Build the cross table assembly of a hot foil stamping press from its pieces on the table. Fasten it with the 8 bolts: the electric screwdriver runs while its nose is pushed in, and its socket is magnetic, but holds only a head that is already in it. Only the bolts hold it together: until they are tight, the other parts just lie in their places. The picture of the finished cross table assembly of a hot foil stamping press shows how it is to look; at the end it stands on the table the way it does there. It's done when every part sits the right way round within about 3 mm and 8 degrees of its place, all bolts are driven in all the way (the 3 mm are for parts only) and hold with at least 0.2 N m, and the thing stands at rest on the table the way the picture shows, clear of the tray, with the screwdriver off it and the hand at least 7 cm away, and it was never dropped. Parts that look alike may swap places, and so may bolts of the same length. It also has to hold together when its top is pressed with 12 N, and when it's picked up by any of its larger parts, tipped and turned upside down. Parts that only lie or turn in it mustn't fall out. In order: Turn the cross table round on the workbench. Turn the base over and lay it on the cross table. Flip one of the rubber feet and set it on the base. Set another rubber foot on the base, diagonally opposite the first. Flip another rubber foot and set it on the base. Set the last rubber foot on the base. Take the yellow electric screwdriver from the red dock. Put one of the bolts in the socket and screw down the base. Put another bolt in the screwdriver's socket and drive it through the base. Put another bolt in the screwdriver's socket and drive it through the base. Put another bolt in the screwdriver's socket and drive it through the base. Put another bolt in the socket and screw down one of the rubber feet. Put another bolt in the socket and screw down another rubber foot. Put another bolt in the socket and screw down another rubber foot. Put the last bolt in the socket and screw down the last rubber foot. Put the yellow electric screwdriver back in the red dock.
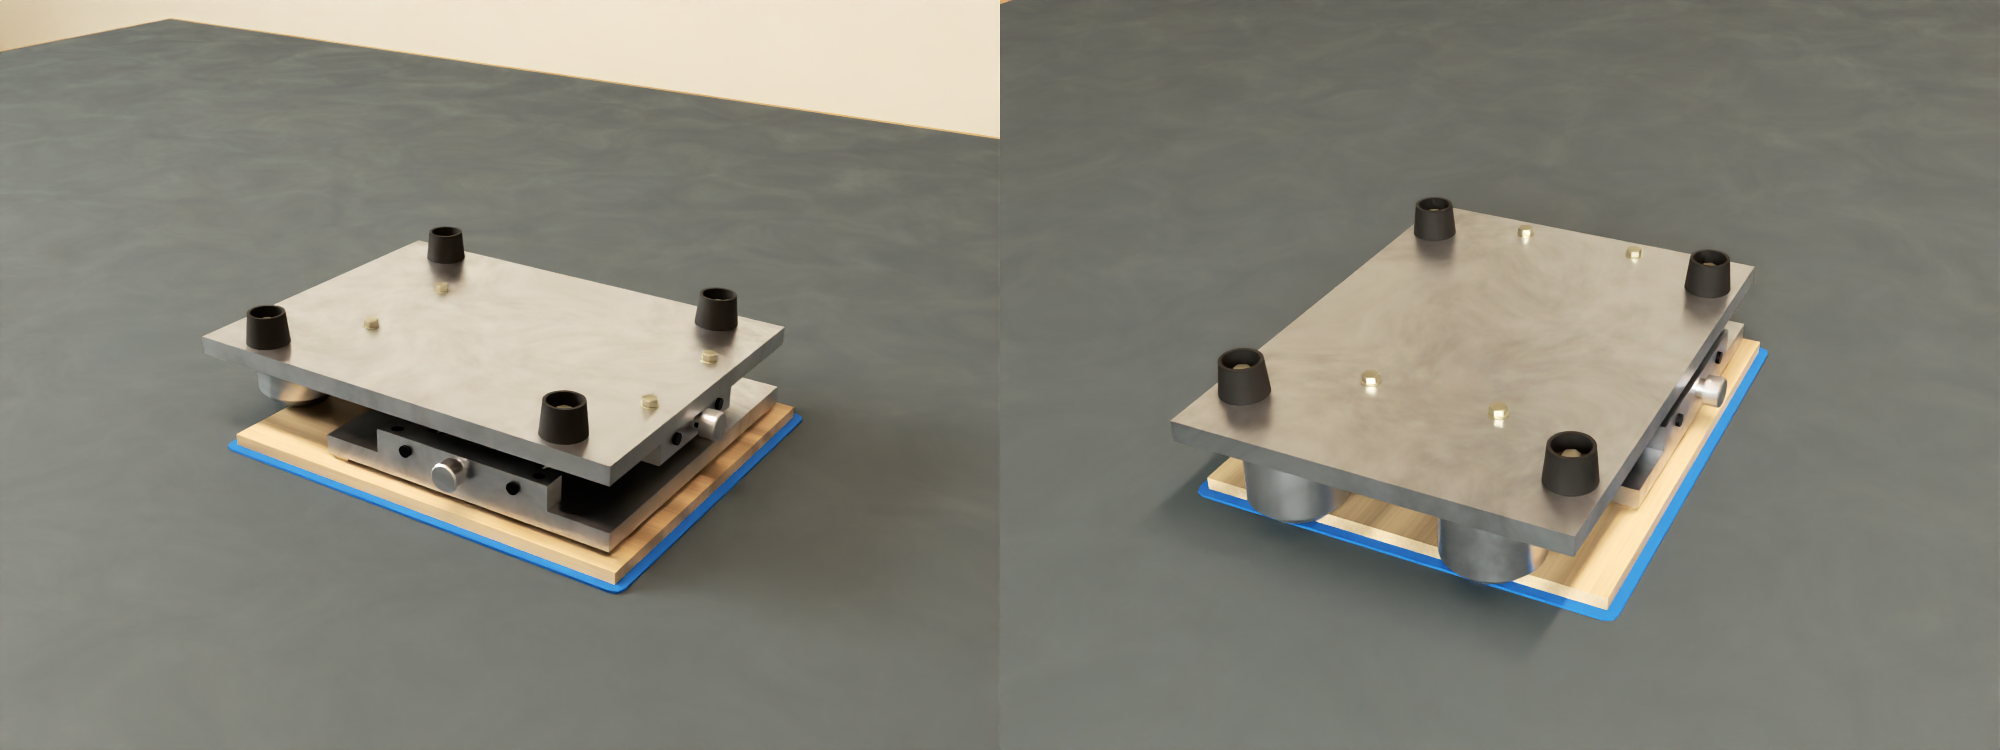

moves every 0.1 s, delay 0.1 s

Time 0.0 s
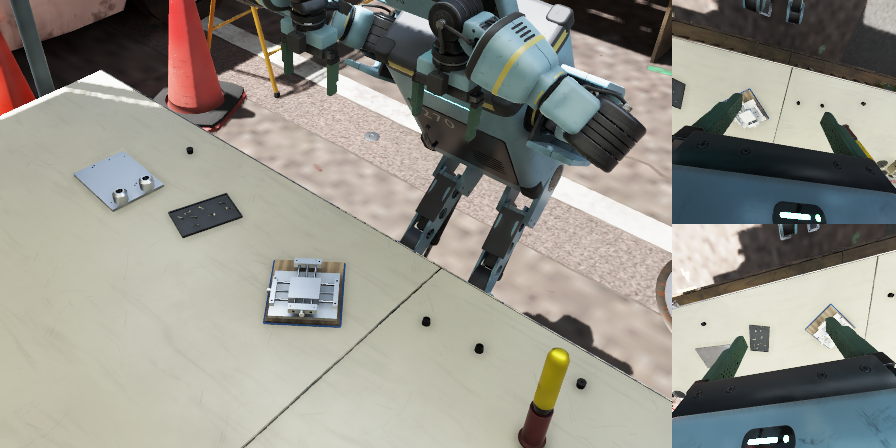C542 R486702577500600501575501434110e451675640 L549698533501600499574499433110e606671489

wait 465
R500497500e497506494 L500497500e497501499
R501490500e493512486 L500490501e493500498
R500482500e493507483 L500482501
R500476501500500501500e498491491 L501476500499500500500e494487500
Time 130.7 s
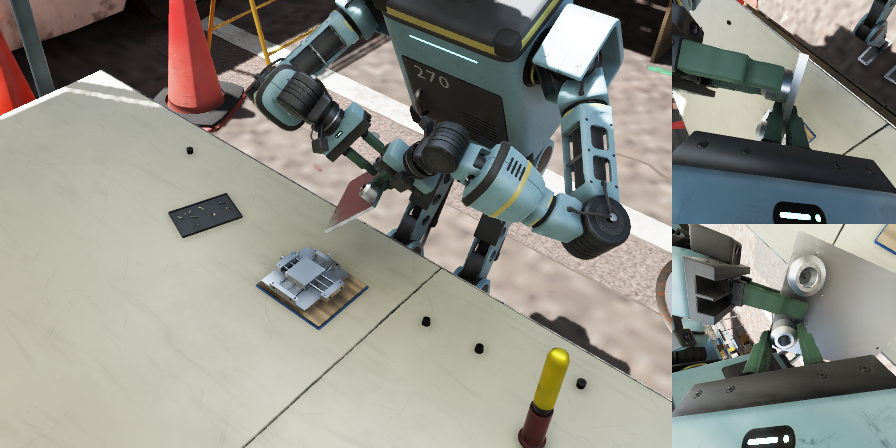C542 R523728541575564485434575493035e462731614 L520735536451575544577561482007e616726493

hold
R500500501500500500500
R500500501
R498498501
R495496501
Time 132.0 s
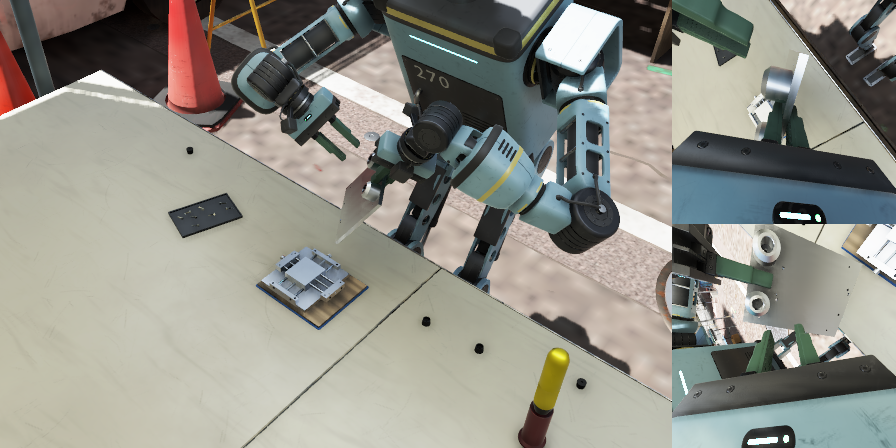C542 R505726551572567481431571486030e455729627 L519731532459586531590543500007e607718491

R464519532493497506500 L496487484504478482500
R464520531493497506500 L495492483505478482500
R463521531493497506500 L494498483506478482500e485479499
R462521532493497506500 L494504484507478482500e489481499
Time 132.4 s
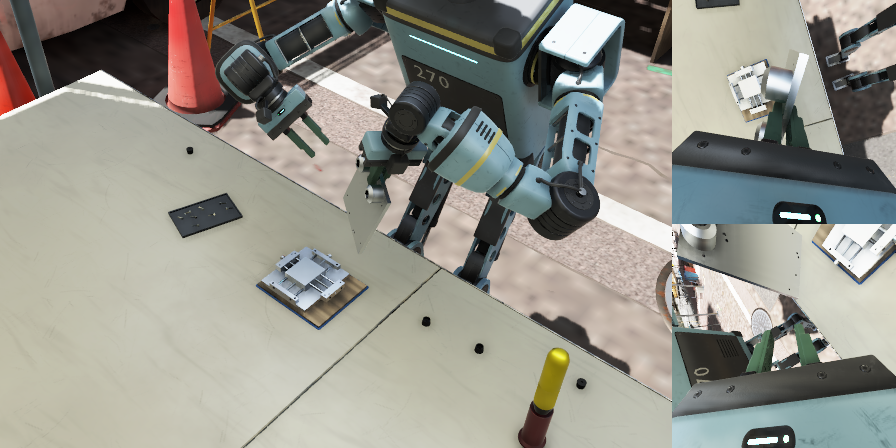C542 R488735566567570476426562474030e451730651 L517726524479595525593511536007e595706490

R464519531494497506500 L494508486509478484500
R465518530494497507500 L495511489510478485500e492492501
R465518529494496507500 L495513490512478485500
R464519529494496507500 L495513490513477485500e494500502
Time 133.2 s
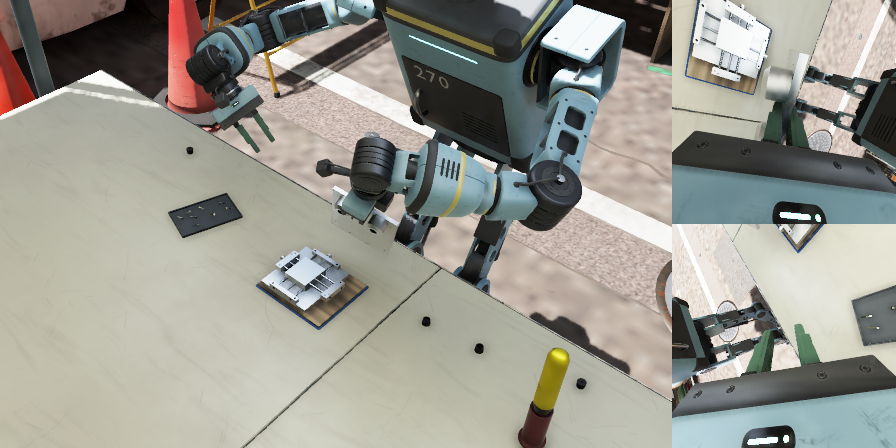C542 R456752591556576468420540456030e453723681 L512738515497585552545454577007e590708492

R463519530494497507500e506493520 L493514494519478492500
R464518530494497507500 L492512493519478494500
R464518530495496507500 L492512494520478495500
R463518530495496508500 L492512494520478496500
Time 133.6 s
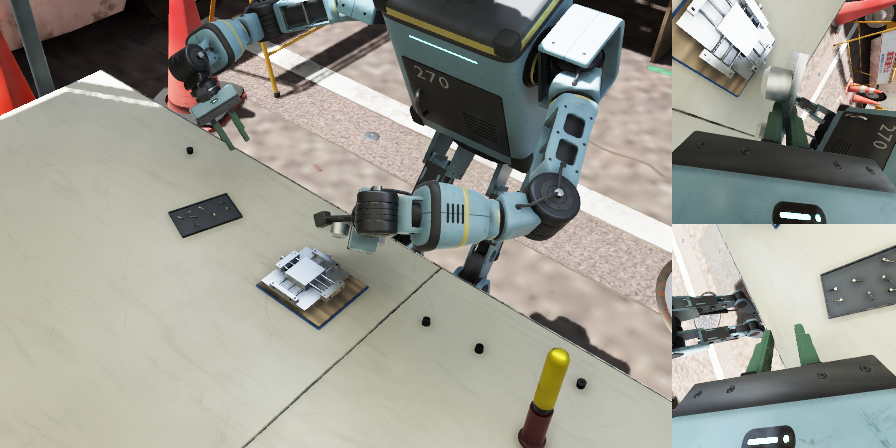C542 R441759602551578463419529450030e455721687 L510744512487571569517433572007e592714493

R462520530495496508500 L492514493521479498500
R460520530495496508500 L492513491521479500500
R461519530495496508500 L491513490521478502500
R464518530495496508500 L490511490520478504500
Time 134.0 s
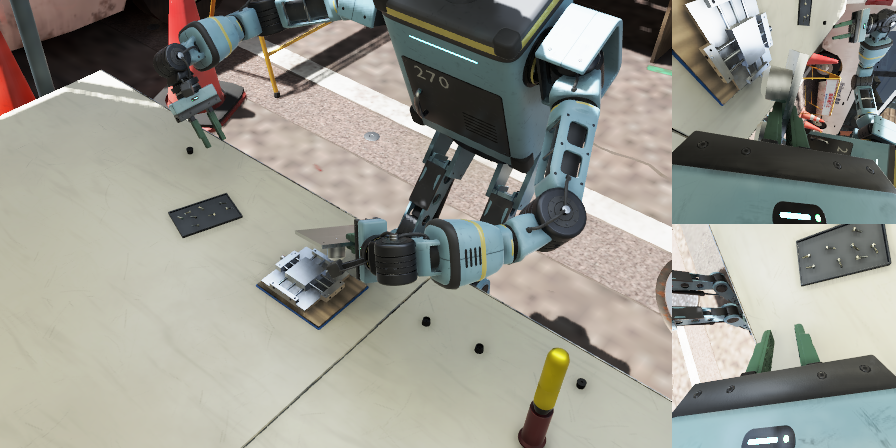C542 R422768616543580459420514442030e456719690 L505751508460545580492412546007e599727496

R468516529496497507500 L490511490520479505500
R472514526497497506500 L491512489519480506500
R480510518498498505500 L492514490516483506500
R487508511498499503500 L494517491512487506500
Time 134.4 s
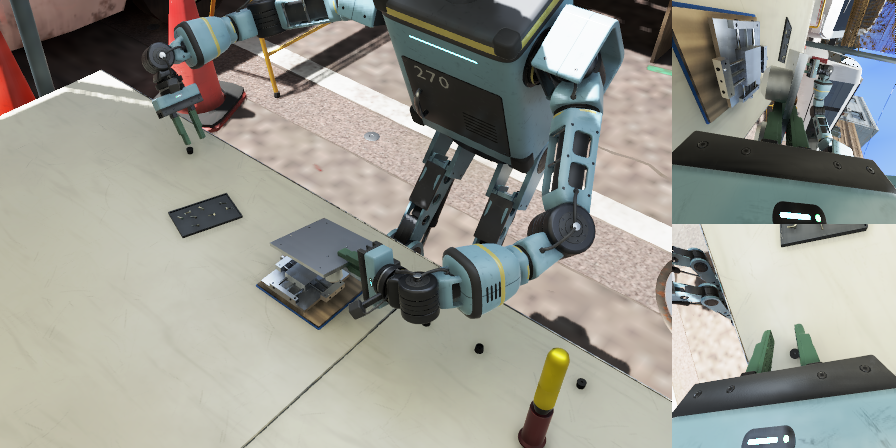C542 R410774627538581456421504438030e456720689 L502756504436523573489403521007e605735500

R494504504 L497518496508493505500
L499520498504496503500
L500518501
R500499501 L501514501
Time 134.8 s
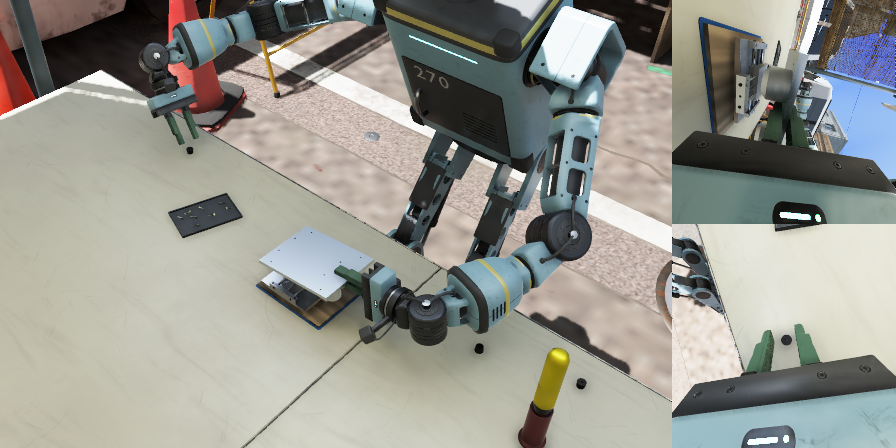C542 R407776629537581455422501438030e455721687 L500765501425511566492401508007e606742505

L501510501
L500505501502500502500
hold
hold
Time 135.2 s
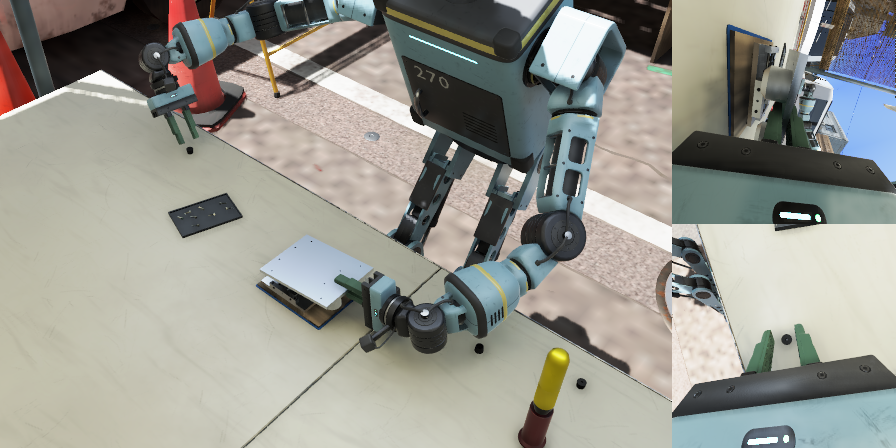C542 R407776630537581455422501438030e455720688 L500770501425511565492401508007e604743507

hold
L500498501
hold
L500498501502500501500
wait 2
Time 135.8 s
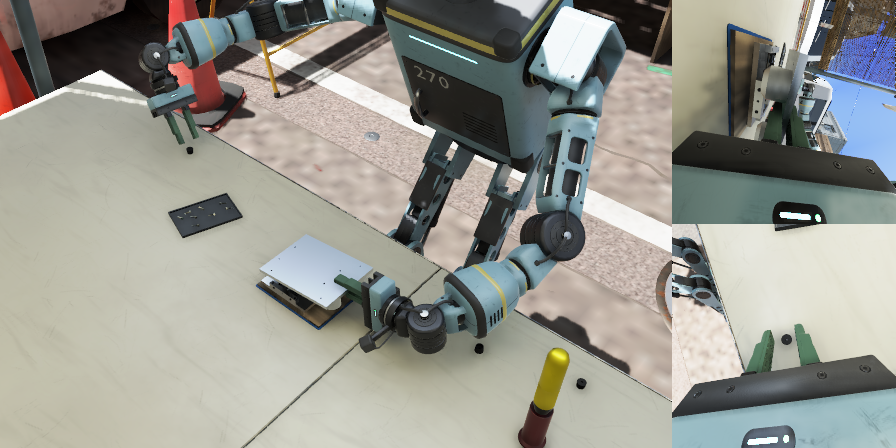C542 R407776630537581455422501438030e455720688 L500770502425511565492401507007e604744507

L501498500501500502500
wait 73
L500499501
L500500501
L500501501
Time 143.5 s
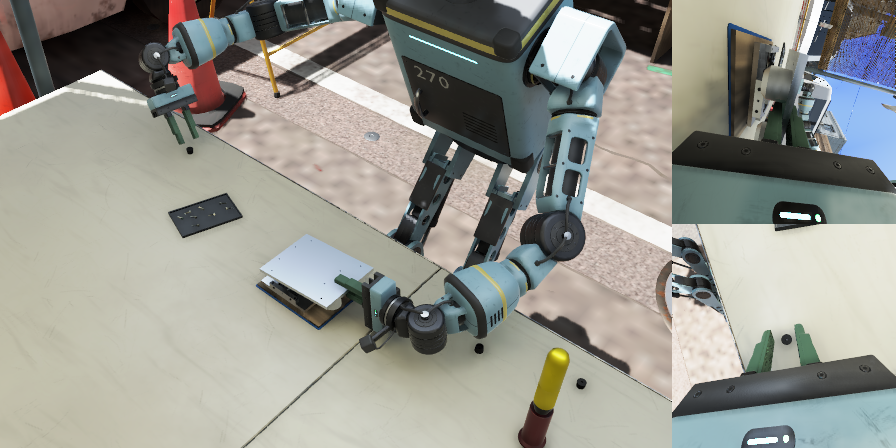C542 R407776630537581455422501438030e455720688 L500770502425510565492401507007e604744507

L500502501
L500503501
L500503500
L500502500
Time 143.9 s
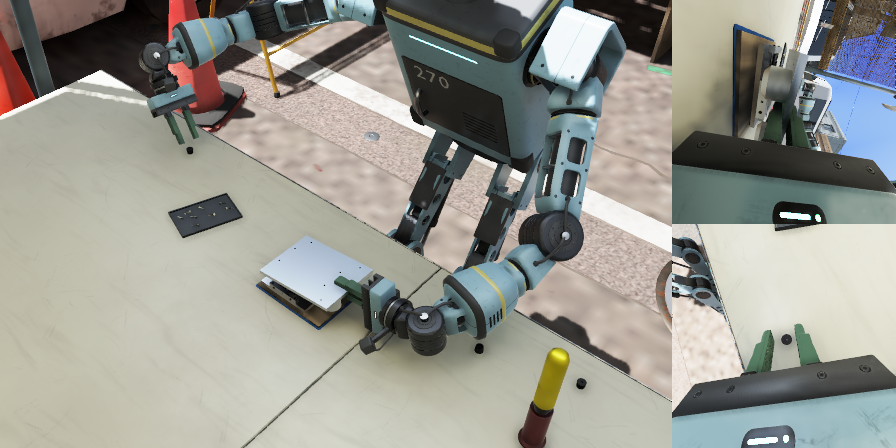C542 R407776630537581455422501438030e455720688 L500772502425510565492401507007e603744508

L500502500
L501502501
L500502501
hold
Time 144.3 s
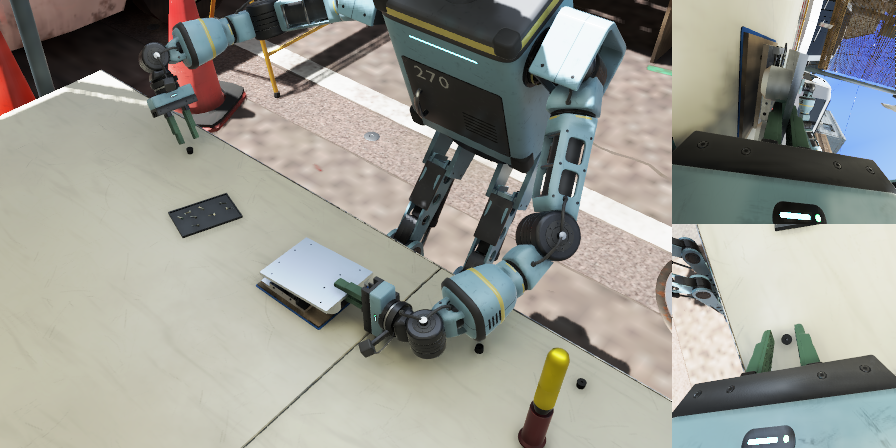C542 R407776630537581455422501438030e455720688 L500773502425509565493400506007e602745508

hold
L500500500
hold
hold
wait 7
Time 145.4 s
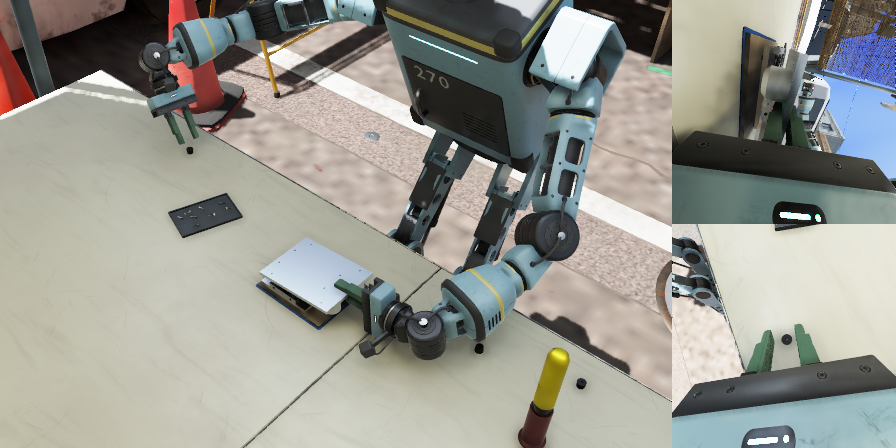C542 R407776630537581455422501438030e455720688 L500774502425508565494400506007e601745509

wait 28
L501500501499500498514
L501500501499500498506
hold
hold
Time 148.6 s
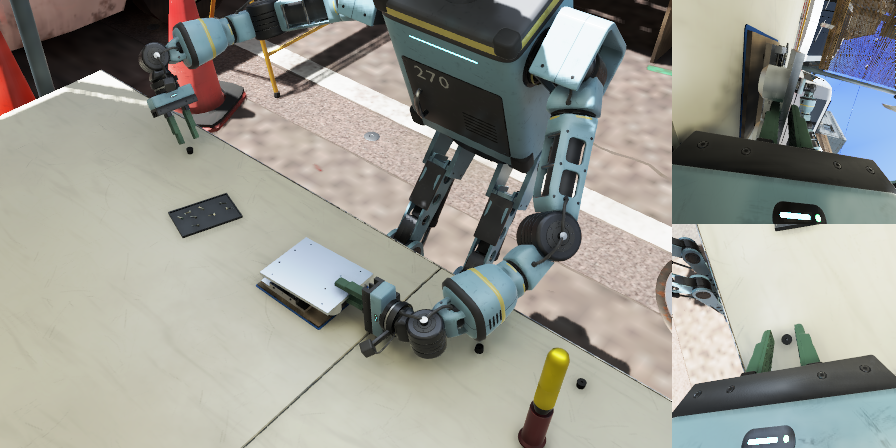C542 R407776630537581455422501438030e455720688 L500774502425510565493401507014e602745508

L499499499500500500509
hold
hold
hold
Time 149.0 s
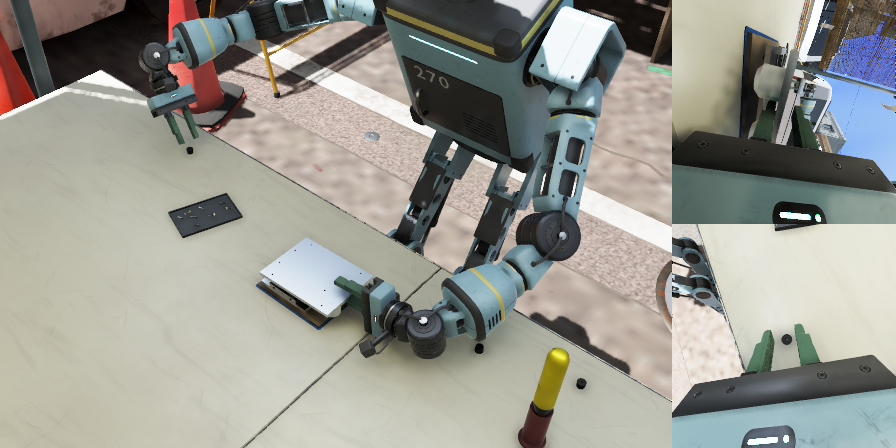C542 R407776630537581455422501438030e455720688 L500774502425510565493401507024e602745508

L500499501500500500509
hold
hold
hold
L500500500500500500503
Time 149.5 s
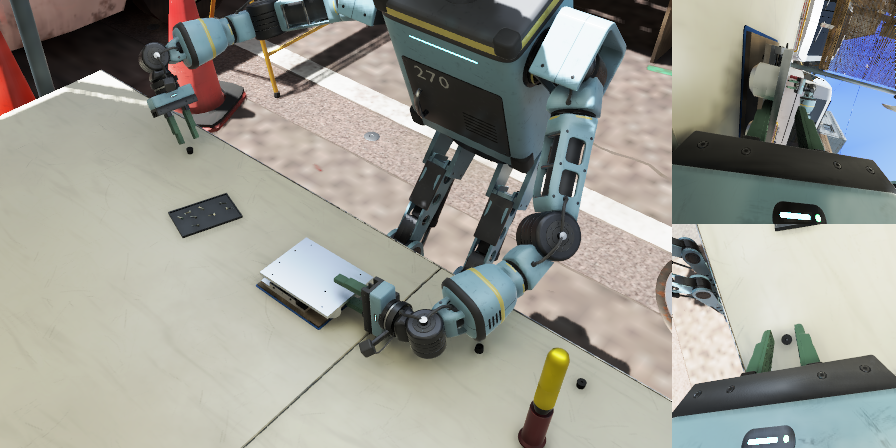C542 R407776630537581455422501438030e455720688 L500774502425510565493401507033e602745508

hold
L500499500500500500504
hold
L501500500500500500504
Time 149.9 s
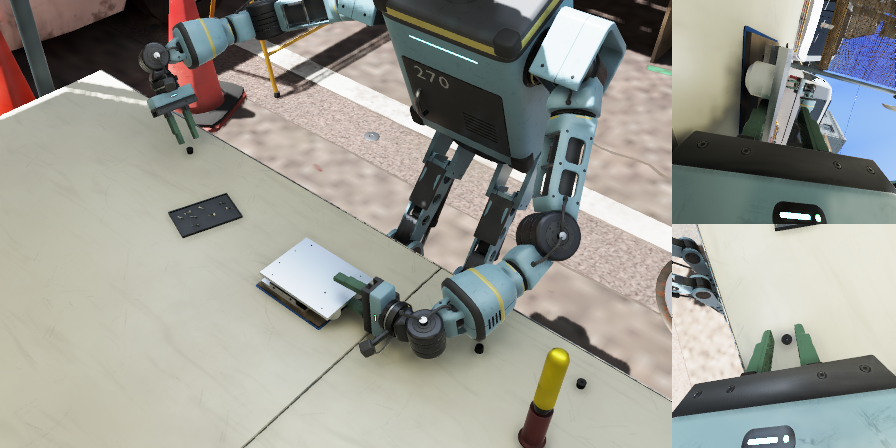C542 R407776630537581455422501438030e455720688 L500774502425510565493401507042e602745508

hold
L500501500500500499506
hold
hold
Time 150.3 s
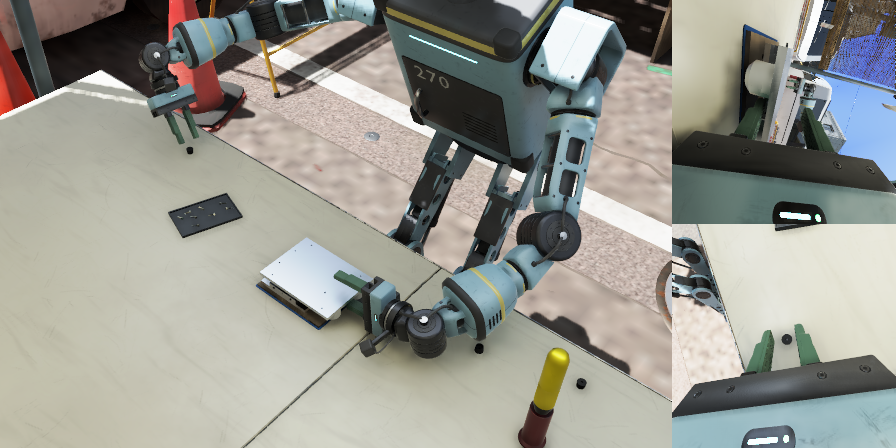C542 R407776630537581455422501438030e455720688 L500774502425510565492401507052e602745508

hold
L501500500500500500504
hold
hold
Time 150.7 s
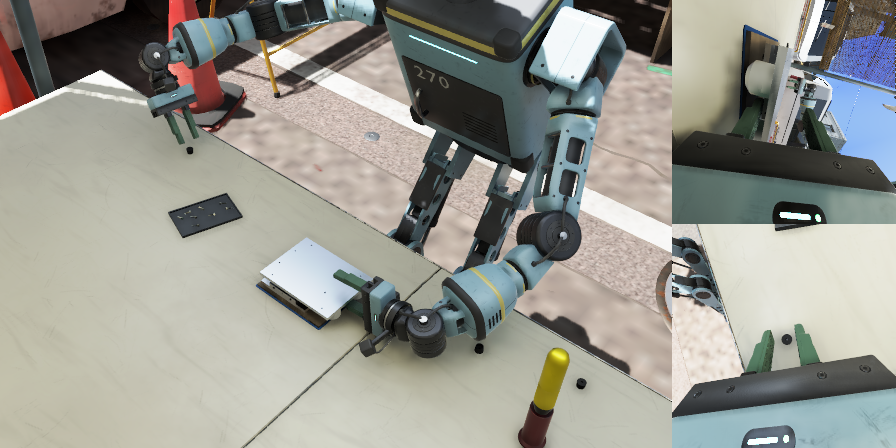C542 R407776630537581455422501438030e455720688 L500774502425511565492401507056e602745508

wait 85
R500503500 L501500498
R500508501 L504499496
R501513501 L508498493
R501515500 L513498490
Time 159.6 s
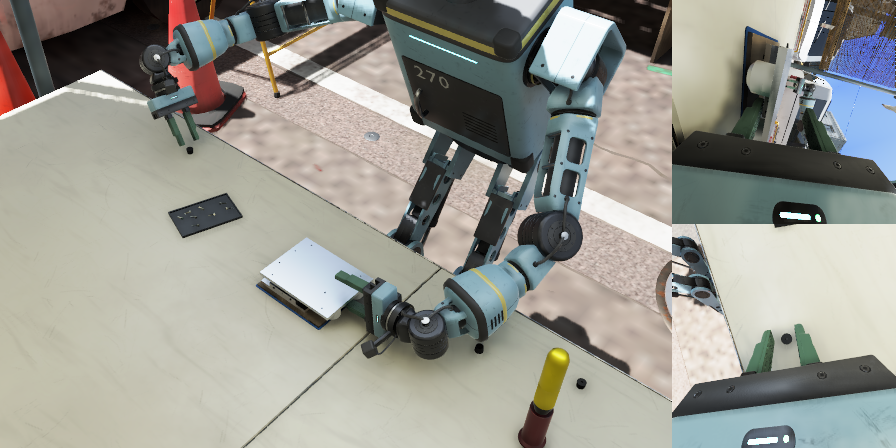C542 R407778630537581455422501438030e455721687 L501773501425511565492401507056e603744508

R501512499 L516495487
R500508499499500500481 L516488485
R500504500 L514480486
L512473489
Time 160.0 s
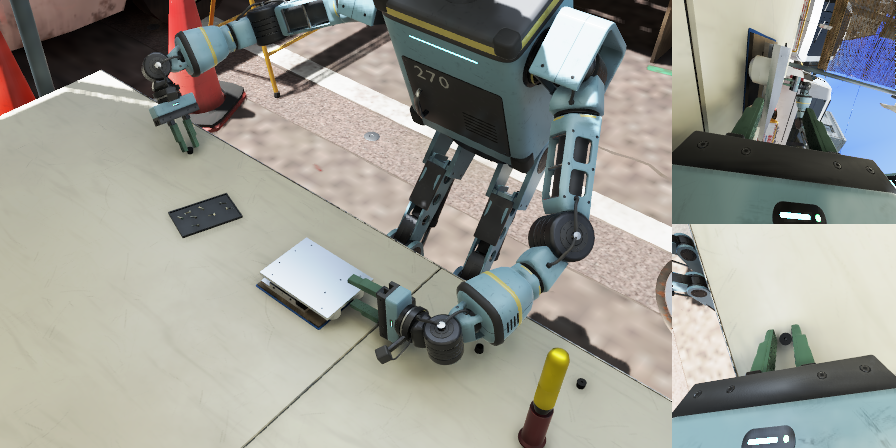C542 R407783630537581454422500438017e456723686 L508770495425511565492401507056e607743506

L509474492
L506481495
R500501500501500500494 L503490498
hold
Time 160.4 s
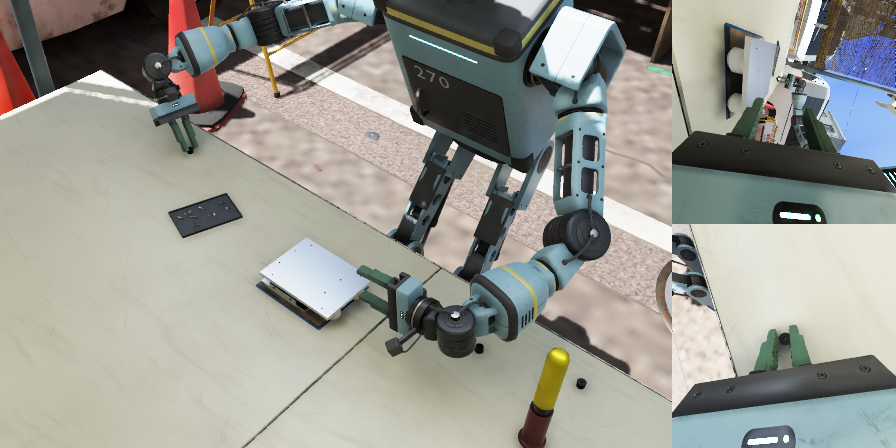C542 R407783630537581454422500438016e456724686 L511760492425511565492401507056e613740502

L500499500
hold
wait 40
R500499501 L499499501500499499500
R501495501 L499498504501497498500
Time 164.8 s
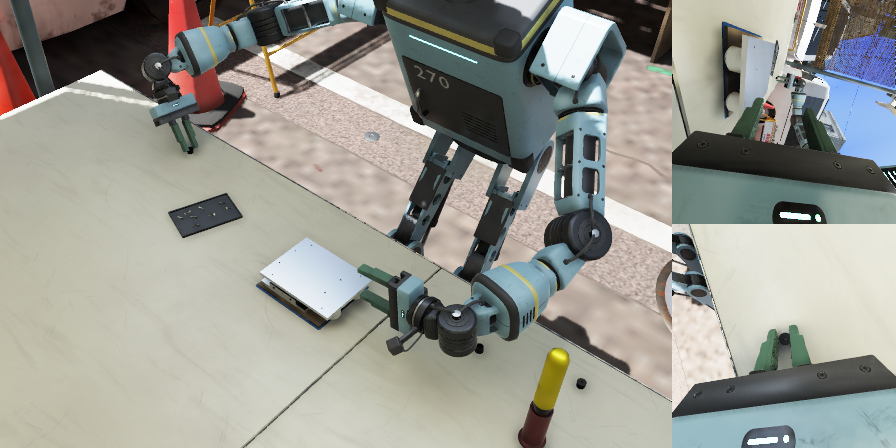C542 R407783630537581455422501438016e456724686 L511760492425511565492401507056e614740502

R502488499 L500495509503493495473
R504482495 L500491516505488491500
R509481490 L500487523507483489500
R515483483 L500485528509480488500
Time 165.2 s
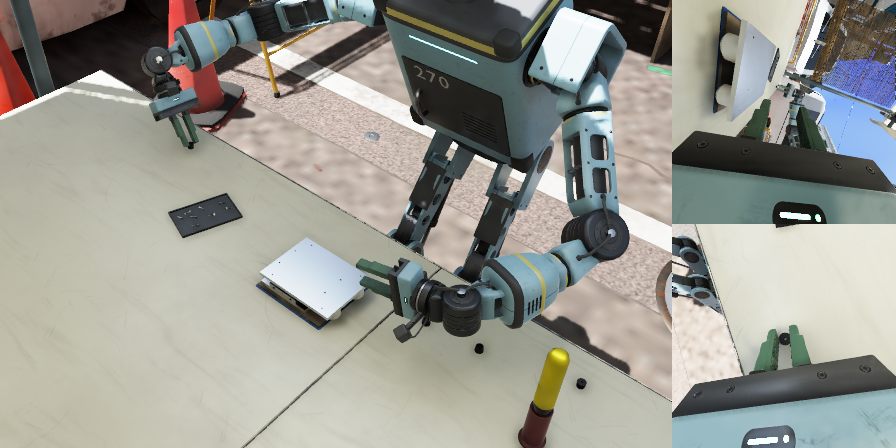C542 R409776628536582455422501438016e456720689 L511756499416516552480402498029e627739502

R518487481 L501484528510480488500
R515491483499500500500 L501487521508484492500
R512495486 L500491514506489495500
R511498487 L499494512505491496500
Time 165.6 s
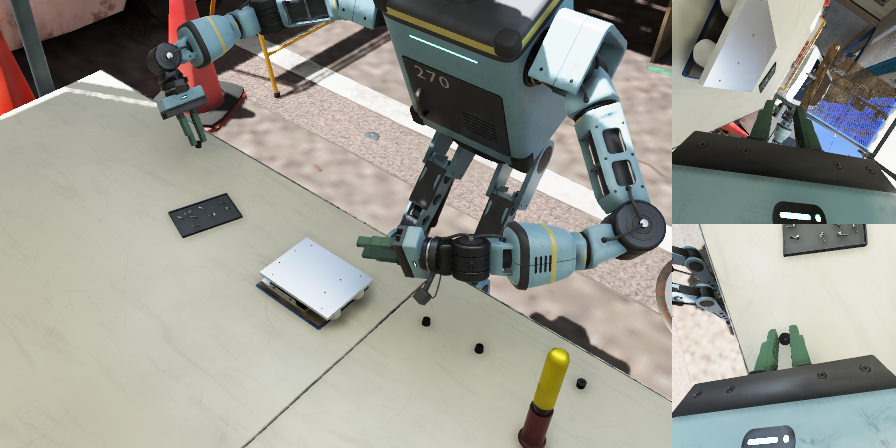C542 R415772621536581455422500438016e457719691 L511751508409522535470406481029e637734500

R511498488 L499493511504491496500
R511498488 L500494511504492496500
R511497488 L499493515504495497500e498482491
R511497488e501505499 L498495513504496498500e500513507
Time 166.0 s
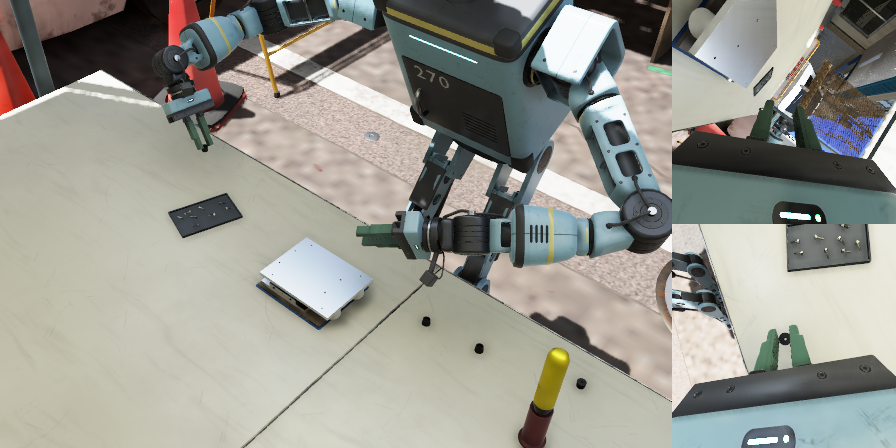C542 R420771616536581455422500438016e457719692 L511749513407525525468409472029e639723495

R510497488 L497498507503496498500e502529515
R511497488 L498499503502495498500
R510496488 L497496504501495498500
R510497488 L496497507502496498500
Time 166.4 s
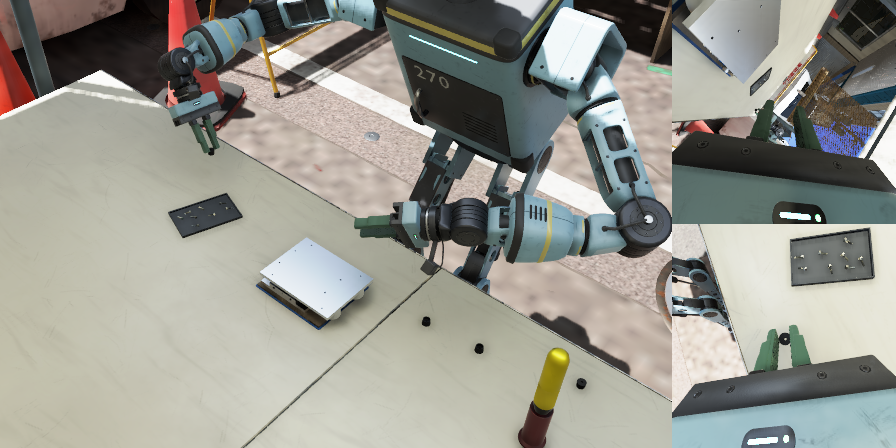C542 R425770611536581455422500438016e458720692 L510747516406527520468411467029e639730499

R515496483 L495498508502496499500
R524493473 L492498510
R532491466 L491499510501498500500
R533490464500503498500 L492500507
